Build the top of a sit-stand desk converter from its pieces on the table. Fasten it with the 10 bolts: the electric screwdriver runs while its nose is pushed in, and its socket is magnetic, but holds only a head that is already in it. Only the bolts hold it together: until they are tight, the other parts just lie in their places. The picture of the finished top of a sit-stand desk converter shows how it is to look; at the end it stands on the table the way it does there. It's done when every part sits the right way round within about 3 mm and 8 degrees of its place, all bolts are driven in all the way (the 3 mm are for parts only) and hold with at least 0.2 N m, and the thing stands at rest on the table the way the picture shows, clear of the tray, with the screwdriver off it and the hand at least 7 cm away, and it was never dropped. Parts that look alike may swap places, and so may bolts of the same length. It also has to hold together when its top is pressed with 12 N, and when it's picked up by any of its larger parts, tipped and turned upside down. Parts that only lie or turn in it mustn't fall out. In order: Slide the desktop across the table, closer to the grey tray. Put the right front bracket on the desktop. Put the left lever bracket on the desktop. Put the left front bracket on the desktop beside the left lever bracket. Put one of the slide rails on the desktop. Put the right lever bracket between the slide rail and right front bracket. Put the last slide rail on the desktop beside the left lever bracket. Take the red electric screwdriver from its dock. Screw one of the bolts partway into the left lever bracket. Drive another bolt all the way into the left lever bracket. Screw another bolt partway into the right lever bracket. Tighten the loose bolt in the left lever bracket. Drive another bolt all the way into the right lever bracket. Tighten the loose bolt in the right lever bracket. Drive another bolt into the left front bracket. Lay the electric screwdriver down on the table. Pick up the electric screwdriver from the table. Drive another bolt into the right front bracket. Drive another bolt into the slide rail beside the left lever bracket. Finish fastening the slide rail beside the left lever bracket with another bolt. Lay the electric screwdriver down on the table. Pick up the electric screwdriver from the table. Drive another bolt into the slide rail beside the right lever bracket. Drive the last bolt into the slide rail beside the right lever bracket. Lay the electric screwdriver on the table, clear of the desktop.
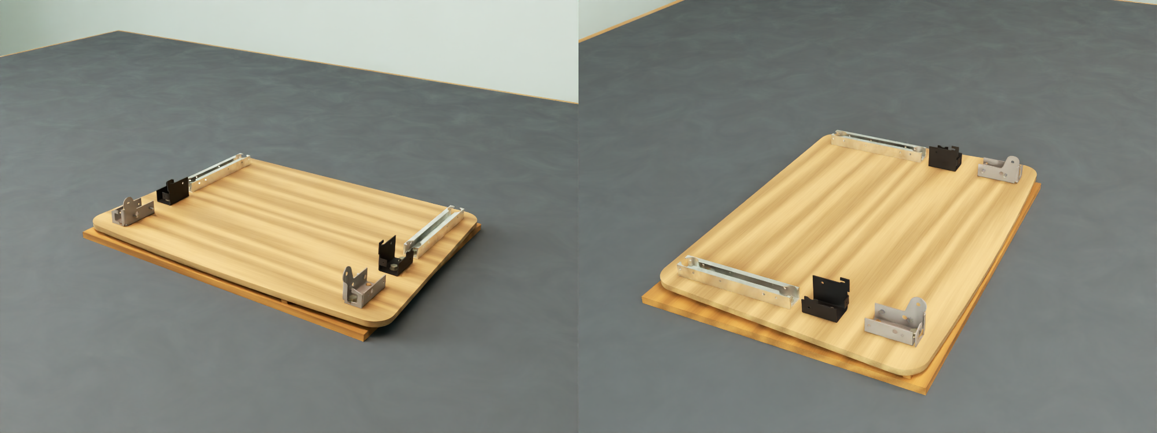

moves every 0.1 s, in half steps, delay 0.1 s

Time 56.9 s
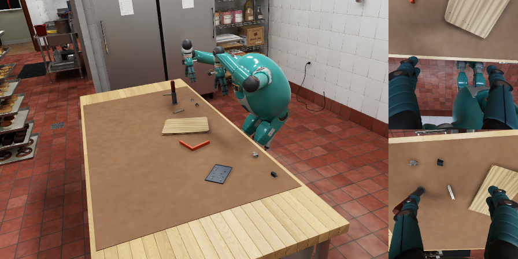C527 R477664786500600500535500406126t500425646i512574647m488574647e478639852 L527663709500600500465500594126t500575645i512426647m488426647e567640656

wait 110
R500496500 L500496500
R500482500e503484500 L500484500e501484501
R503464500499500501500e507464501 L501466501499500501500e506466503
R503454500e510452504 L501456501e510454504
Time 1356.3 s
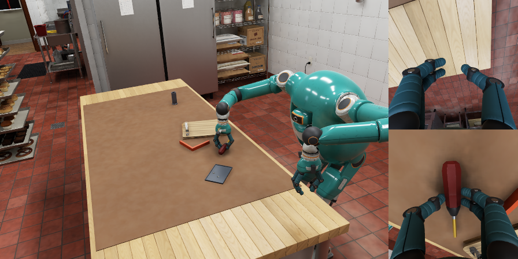C527 R525722631500600499409500541029t500476646i512522646m488522647e551672701 L596695491500600500600500507029t500524645i512478646m488477646e669626479

Rt500496500i500504500m500505500
Rt500493500i500507500m500507500
Rt500495500m500506500
hold
hold
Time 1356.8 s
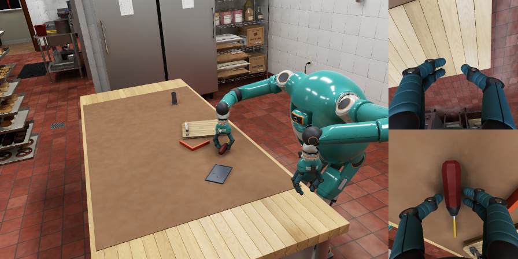C527 R525722631500600499409500541042t500470646i512529646m488529647e551672701 L596695491500600500600500507029t500524645i512478646m488477646e669626479

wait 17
R500502500
R501504501503502500500
R501506501
R501508501
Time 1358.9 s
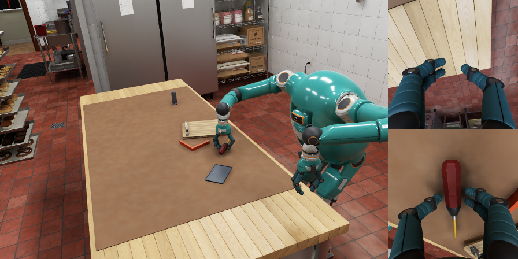C527 R525723631500600500409500541043t500469646i512530646m488530647e551672701 L596695491500600500600500507029t500524645i512478646m488477646e669626479

hold
hold
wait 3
R500502500
hold
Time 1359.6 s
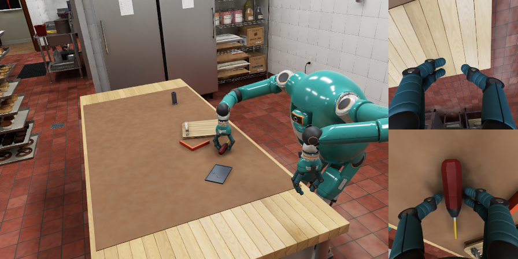C527 R525724631500600500409500541043t500469646i512530646m488530647e551673701 L596695491500600500600500507029t500524645i512478646m488477646e669626479

hold
Rt500505500i500496500m500495500
hold
Rt500505500i500496500m500495500
Rt500505500i500496500m500495500
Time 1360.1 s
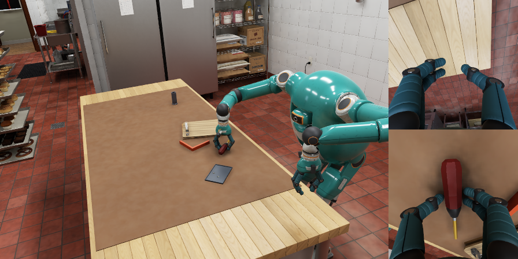C527 R525724631500600500409500541034t500474646i512526646m488525647e552673701 L596695491500600500600500507029t500524645i512478646m488477646e669626479

Rt500505500i500496500m500495500
Rt500505500i500496500m500495500
Rt500501500i500496501m500499500
Ri500496500
Rt500508498i500496499m500494498
Rt500517494i500490497m500487496
Rt500525489i500484494m500481493
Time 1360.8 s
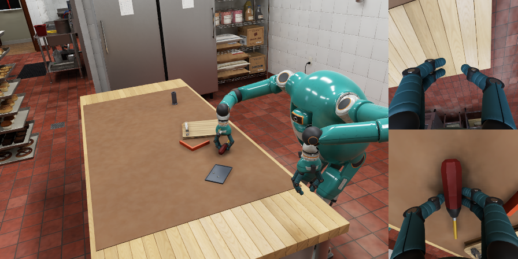C527 R525724631500600500409500541026t500478646i512522647m488522647e552673701 L596695491500600500600500507029t500524645i512478646m488477646e669626479

Ri500483493m500481493
Rt500524490i500482493m500480493
Rt500523490
hold
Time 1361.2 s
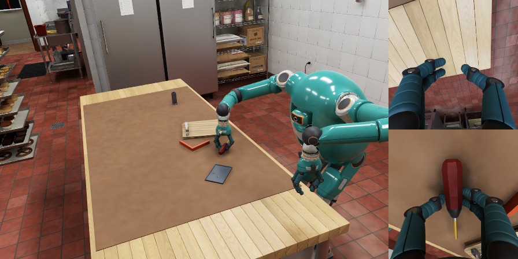C527 R526724631500600500409500541024t500480645i512521646m488521647e552673701 L596695491500600500600500507029t500524645i512478646m488477646e669626479

hold
hold
hold
hold
hold
hold
R500498500
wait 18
Ri500481493
R500492500
R500472500
R500454500
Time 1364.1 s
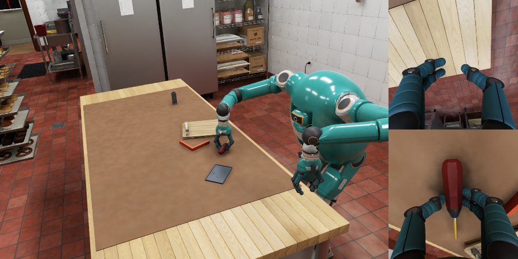C527 R526723631500600500409500541024t500480645i512521646m488521647e551672701 L596695491500600500600500507029t500524645i512478646m488477646e669626479

R500452500
R500462500
R500480500
hold
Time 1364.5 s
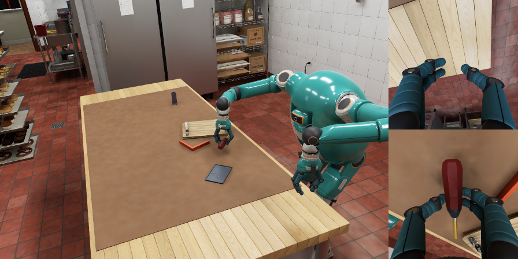C527 R525714631500600500409500541024t500480645i512521646m488521647e550668701 L596695491500600500600500507029t500524645i512478646m488477646e669626479

R500498500
hold
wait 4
B500502500
B500508500
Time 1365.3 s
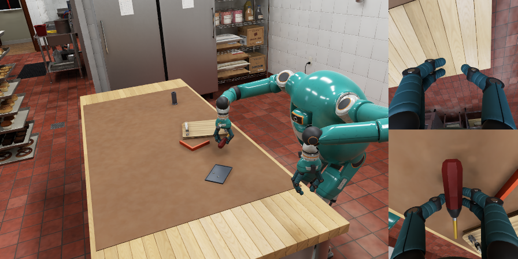C527 R525714631500600500409500541024t500480645i512521646m488521647e550668700 L596695491500600500600500507029t500524645i512478646m488477646e669626479

B500515500
B500521500
B500526500
B500530500
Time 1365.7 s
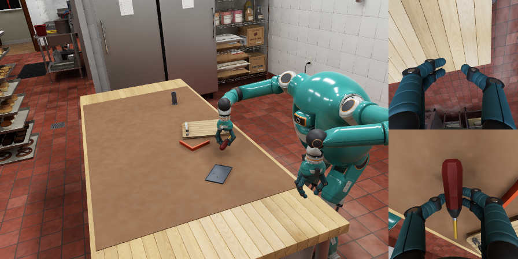C527 R528714623500600500409500541024t500480645i512521646m488521647e553668692 L599695483500600500600500507029t500524645i512478646m488477646e672626471

Ri500481492 B499533500
Rt500522491 B499534500
B500533500
B500531500
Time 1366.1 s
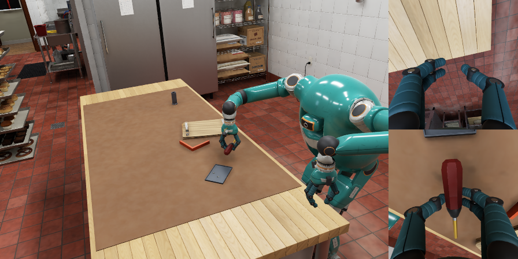C527 R534714609500600500409500541024t500479645i512521646m488521647e558668679 L604695469500600500600500507029t500524645i512478646m488477646e677626457

Rt500523490i500482493 B500527500
B500523500
B500517500
B500511500
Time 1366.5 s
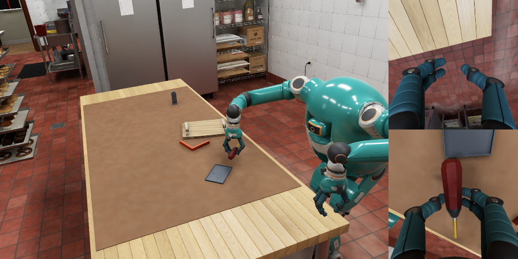C527 R537714599500600500409500541024t500479645i512521646m488521647e561668669 L607695459500600500600500507029t500524645i512478646m488477646e680626447

hold
hold
hold
hold
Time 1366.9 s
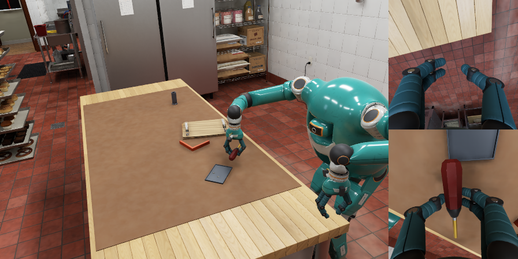C527 R537714599500600500409500541024t500479645i512521646m488521647e562668668 L608695459500600500600500507029t500524645i512478646m488477646e681626446

hold
hold
hold
hold
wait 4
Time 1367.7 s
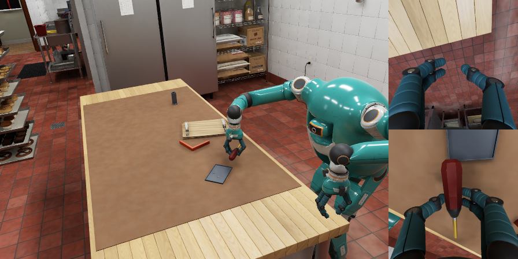C527 R537714598500600500409500541024t500479645i512521646m488521647e562668668 L608695459500600500600500507029t500524645i512478646m488477646e681626446

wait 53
R500496500 L500506500
R500494500e494508500 L500516500e499518499
Re490516499 L500526500501500499500
Re487522499 L503530500e499532499
Re487520499 L500528500
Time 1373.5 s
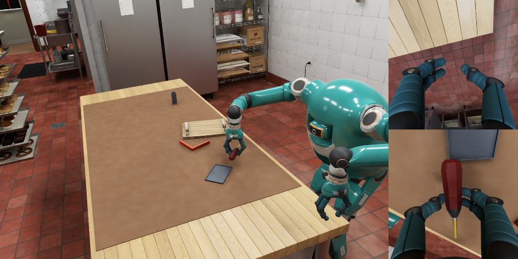C527 R538714598500600500409500541024t500479645i512521646m488521647e560672668 L608700459500600501600500507029t500524645i512478646m488477646e680631446

Re486524497 L501534501
Re487524496 L499532499
R500498500e489522497 L499530499
R500498500 L500526500
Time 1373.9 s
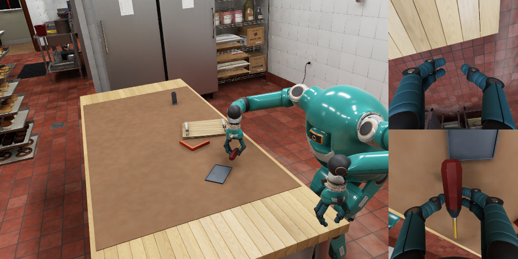C527 R537713598500600500409500541024t500479645i512521646m488521647e558677667 L608707459500600500600500507029t500524645i512478646m488477646e680636446

R500502500e493516496 L501522501
L501512499499500501500
L500506500
hold
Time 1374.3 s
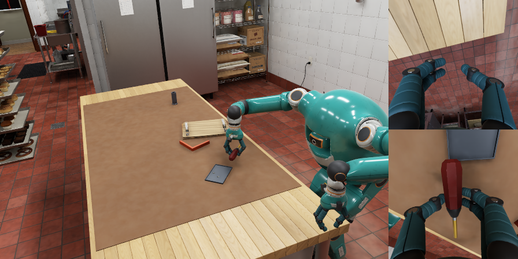C527 R537714599500600500409500541024t500479645i512521646m488521647e557679667 L608711459500600500600500507029t500524645i512478646m488477646e680637447

hold
hold
hold
hold
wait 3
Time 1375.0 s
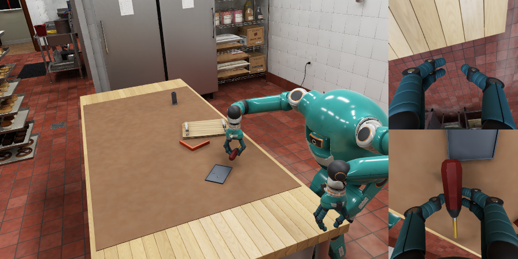C527 R537714599500600500409500541024t500479645i512521646m488521647e557679667 L608711459500600500600500507029t500524645i512478646m488477646e680637447

hold
hold
hold
hold
hold
hold
hold
hold
hold
hold
hold
hold
hold
hold
hold
hold
hold
hold
hold
hold
hold
hold
hold
hold
hold
hold
hold
hold
hold
hold
hold
hold
hold
hold
Ri500481492
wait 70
R500496500 L500498500
hold
R500496500e496508499 L500498500
Re493516496
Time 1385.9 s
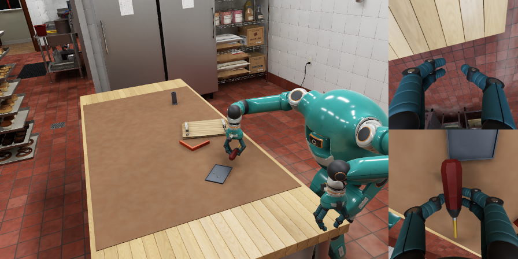C527 R537713599500600500409500541024t500479645i512521646m488521647e556679667 L608710459500600500600500507029t500524645i512478646m488477646e680638447

Re490518496
R500496500i500482493e490516496
L500500500
R500498500e494510497
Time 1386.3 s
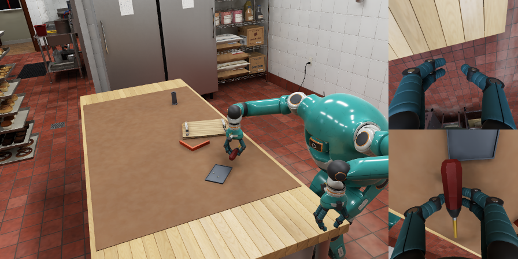C527 R537714599500600500409500541024t500479645i512521646m488521647e555683666 L608711459500600500600500507029t500524645i512478646m488477646e681640448

hold
hold
hold
hold
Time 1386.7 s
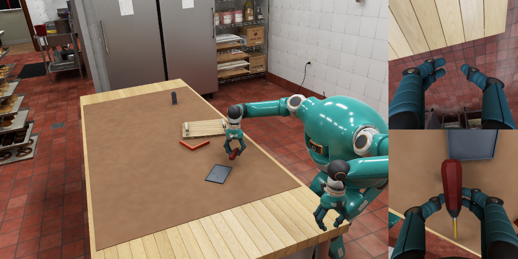C527 R537713599500600500409500541024t500479645i512521646m488521647e554684665 L608710459500600500600500507029t500524645i512478646m488477646e681640448

hold
hold
hold
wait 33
R497490497500502500500
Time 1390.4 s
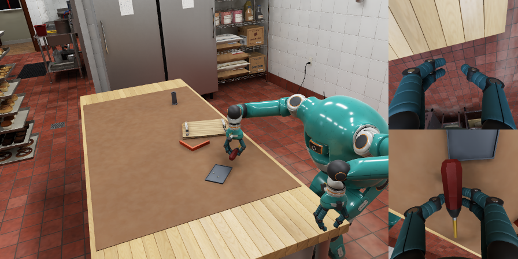C527 R537714599500600500409500541024t500479645i512521646m488521647e554684665 L608711459500600500600500507029t500524645i512478646m488477646e681640448

R493476493500504500500e493474496
R482470479500512500500e486454486
R462480459499526499500e480448469
R443494441497536497500e477450452
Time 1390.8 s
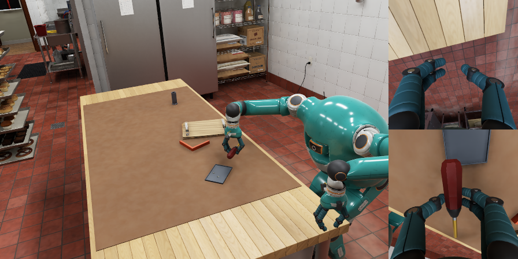C527 R533709594501600500414501551024t500479645i512521646m488521647e551676662 L608711459500600500600500507029t500524645i512478646m488477646e681640448

R433498431494540500500e479450442
R429496427493538504500e483460438
R426496427490536507500
R423494430487532510500
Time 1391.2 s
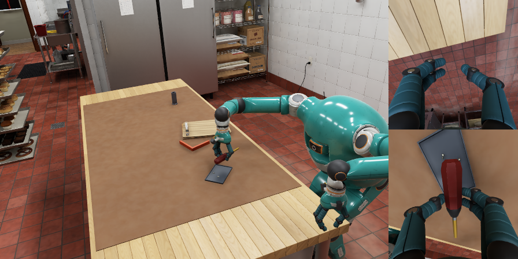C527 R517709578499600495432503573024t500479645i512521646m488521647e547668648 L608711459500600500600500507029t500524645i512478646m488477646e681640448

R422490431487530513500
R422486434489530511500e494486429
R422486437489524511500
R422484437489516514500
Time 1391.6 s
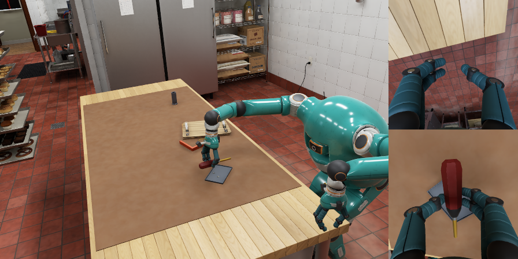C527 R500707564490599488449505586024t500479645i512521646m488521647e546666632 L608711459500600500600500507029t500524645i512478646m488477646e681641449

R426484438489508514500
R432488441492502511500
R440494447493500510500
R452502452493500510500
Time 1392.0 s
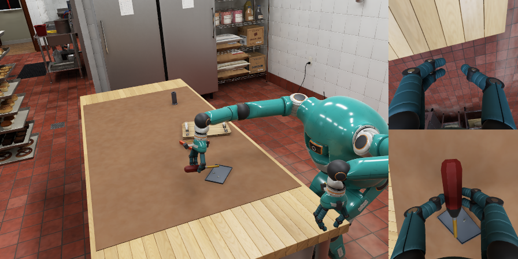C527 R484704551481597482451507587024t500479645i512521646m488521647e549662612 L608711459500600500600500507029t500524645i512478646m488477646e681641449

R470522470496500507500
R487540487
R494542497
R499530499
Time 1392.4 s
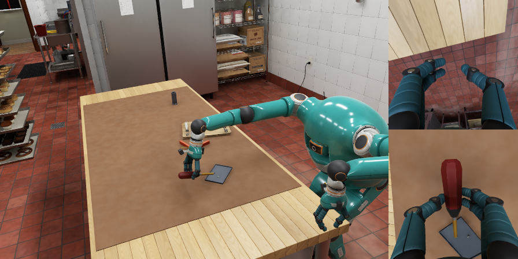C527 R480711547479596480451507587024t500479645i512521646m488521647e551664604 L608711459500600500600500507029t500524645i512478646m488477646e681641449

R501514499499500501500
hold
hold
hold
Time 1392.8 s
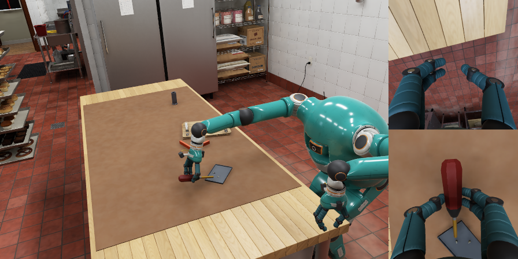C527 R480713547478595480451507587024t500479645i512521646m488521647e551666605 L608711459500600500600500507029t500524645i512478646m488477646e681640449

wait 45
R501500501
R504502504
R510504507
R516504510
R517508511
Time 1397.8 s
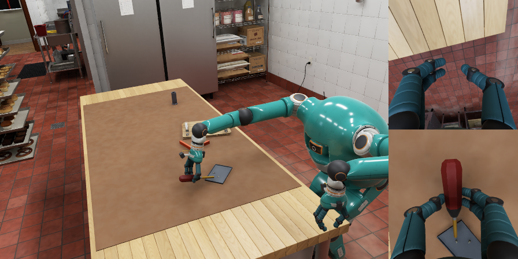C527 R482714548478595480451507587024t500479645i512521646m488521647e549668611 L608711459500600500600500507029t500524645i512478646m488477646e681640449

R517510511
R520510511
R520506511
R521502513
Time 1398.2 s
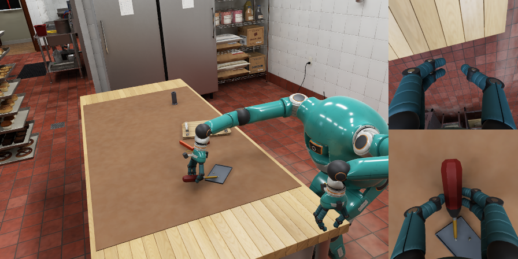C527 R486717550478595480451507587024t500479645i512521646m488521647e547672619 L608711459500600500600500507029t500524645i512478646m488477646e681640449

R521500513
R523500514
R523498514
R523498514
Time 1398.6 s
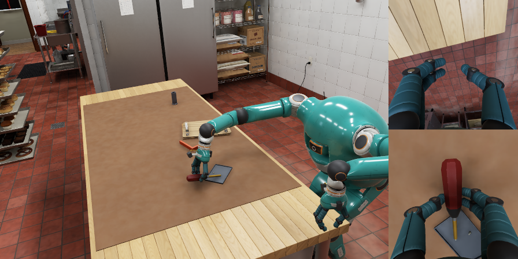C527 R491717553478595480451507587024t500479645i512521646m488521647e547673626 L608711459500600500600500507029t500524645i512478646m488477646e681640449

R521498513
R520498511
R518498513e500496523
R516500510
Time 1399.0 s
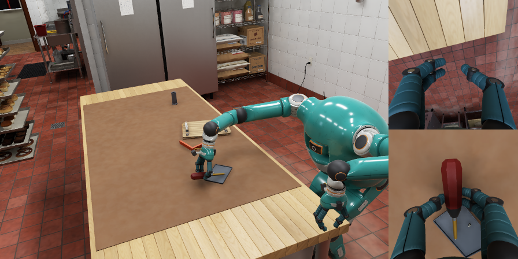C527 R495717556478595480451507587024t500479645i512521646m488521647e546674631 L608711459500600500600500507029t500524645i512478646m488477646e681640448

R510498507
R507502504
R504498501
R500498500
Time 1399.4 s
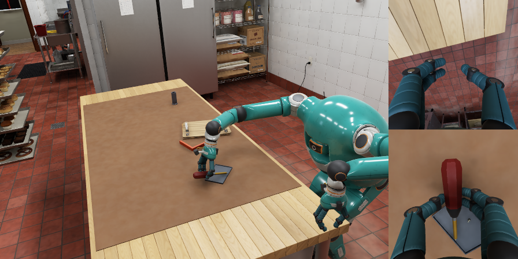C527 R497717557478595480451507587024t500479645i512521646m488521647e546674633 L608711459500600500600500507029t500524645i512478646m488477646e681640448

R496496499
R493498493500498500500
R493498487501494501500
R493500484501492501500
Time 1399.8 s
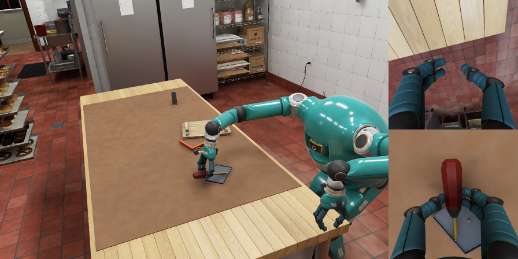C527 R496717556479596480450507586024t500479645i512521646m488521647e546674631 L608711459500600500600500507029t500524645i512478646m488477646e681640448

R491498486500492500500
R494498489500494500500
hold
hold
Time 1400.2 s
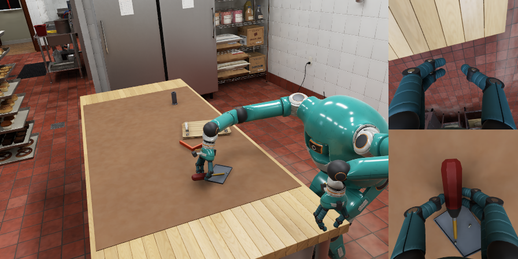C527 R495717554480596479446507584024t500479645i512521646m488521647e547673628 L608711459500600500600500507029t500524645i512478646m488477646e681640448

R500498500500500500500
hold
hold
hold
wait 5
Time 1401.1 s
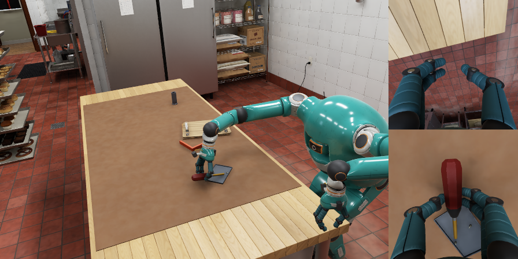C527 R495717553480596479446507584024t500479645i512521646m488521647e547673628 L608711459500600500600500507029t500524645i512478646m488477646e681640448

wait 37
R501500501
R503500503
R507498504
R511498506
R516500510
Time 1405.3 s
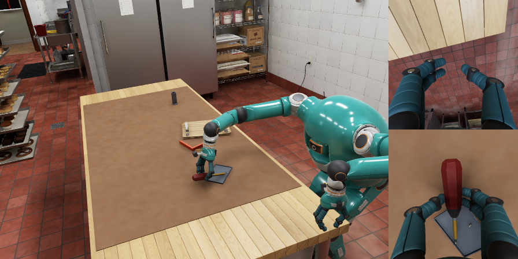C527 R496717554480596479446507584024t500479645i512521646m488521647e547674629 L608711459500600500600500507029t500524645i512478646m488477646e681640448

R517500511
R517498514
R514498517
R511500520
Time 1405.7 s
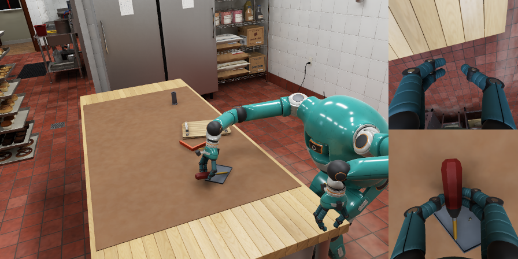C527 R500717557480596479446507584024t500479645i512521646m488520647e546675634 L608711459500600500600500507029t500524645i512478646m488477646e681640448

R510500521
R510498521
R509498520
R509498517
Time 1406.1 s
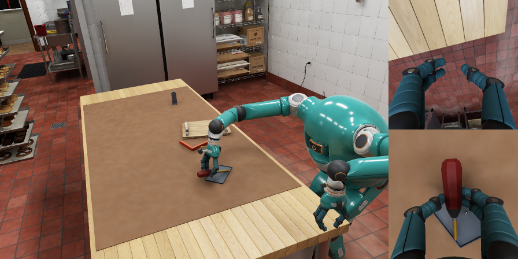C527 R502717562480596479446507584024t500479645i512521646m488520647e547675639 L608711459500600500600500507029t500524645i512478646m488477646e681640448

R509498517
R506500517
R501500513
R500498508
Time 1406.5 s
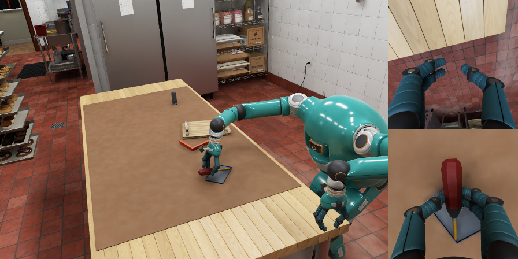C527 R503717565480596479446507584024t500479645i512521646m488520647e547676643 L608711459500600500600500507029t500524645i512478646m488477646e681640448

hold
hold
R500498500
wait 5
R501498501
